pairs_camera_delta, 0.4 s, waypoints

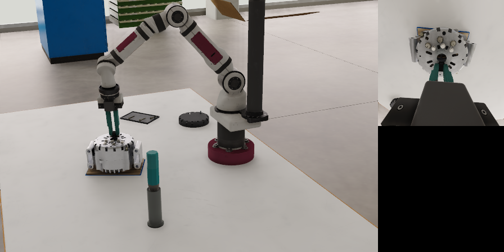R -262 19 1819, 4 88 47, -100 1 6, 11. Camera 1561, -2 -93 -36

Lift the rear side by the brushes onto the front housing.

position x=+0 y=-2 z=-1 rotation rx=+0.2 ry=+0.1 rz=-0.2 grip=+10
